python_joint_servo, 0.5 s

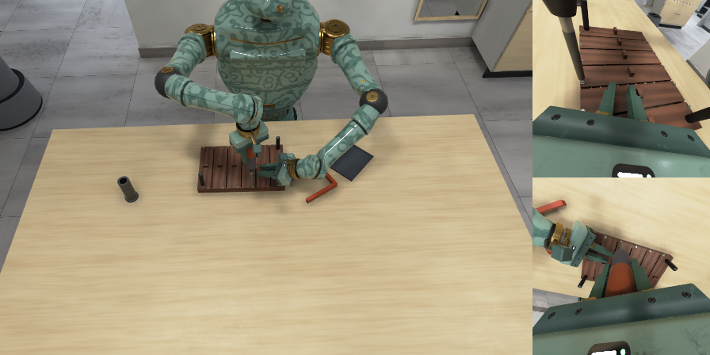R joints 119 17 -89 78 -120 120 -9, 579 -66 199, 0 0 -100, 50 -86 0, 34. L joints 100 24 -111 79 -32 56 -114, 520 -31 40, -30 -83 -46, -94 34 0, 20. Torso joints 183. Base. Camera 1361 -21 1190, -58 0 -82, 2 100 -1
right.servo_j([2.074, 0.294, -1.557, 1.363, -2.087, 2.087, -0.155])
right.gripper.move(0.034)
left.servo_j([1.738, 0.419, -1.939, 1.372, -0.566, 0.984, -1.994])
left.gripper.move(0.020)
torso.move(0.183)
base.move(0.000, 0.000, 0.000)

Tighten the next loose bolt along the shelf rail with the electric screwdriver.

right.servo_j([2.104, 0.204, -1.553, 1.290, -2.072, 2.109, -0.146])
right.gripper.move(0.000)
left.servo_j([1.771, 0.443, -1.946, 1.411, -0.573, 0.970, -1.959])
